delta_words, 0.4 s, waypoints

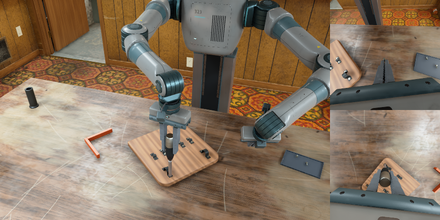R 8 695 771, 0 100 0, -89 0 45, 31. L 331 775 882, 5 80 60, 100 0 -8, 3. Base. Camera 857, -1 57 82, 100 1 0

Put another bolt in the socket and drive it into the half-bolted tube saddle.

R down 4 tipaway 0 close 9 L left 25 down 1 away 8 tipaway 9 ccw 35 tipleft 2 close 2 B500500500
